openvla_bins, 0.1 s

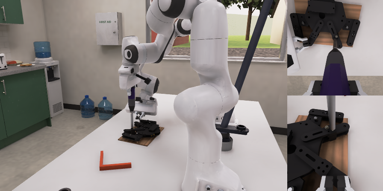R -31 131 1340, -27 77 -58, -94 -8 33, 5. L -65 -18 1187, 0 96 27, -34 25 -91, 34. Camera 545, -1 -96 -26

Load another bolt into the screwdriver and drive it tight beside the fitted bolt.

128 129 128 132 128 127 25 128 129 128 128 128 128 76
